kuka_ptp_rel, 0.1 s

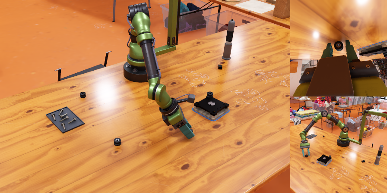R joints 38 50 14 87 18 57 52, 492 -127 20, 29 49 -82, -87 50 -1, 41. Camera 1199 -852 815, -68 50 -54, 59 81 1

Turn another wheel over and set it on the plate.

PTP_REL {A1 -3.61, A2 -0.98, A3 -2.82, A4 -0.36, A5 -2.83, A6 -0.04, A7 4.04}
